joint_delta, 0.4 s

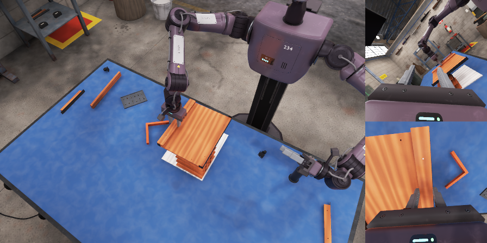R joints 113 43 -127 87 -70 18 -50, 537 -291 182, -1 -1 -100, 3 -100 1, 34. L joints 45 71 -63 91 4 73 23, 503 203 331, 3 -98 17, -63 -15 -76, 58. Torso joints 730. Base. Camera 1067 143 1186, -46 -33 -83, -55 84 -4

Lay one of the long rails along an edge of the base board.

R499464486499486472523466 L502499499499498500499500
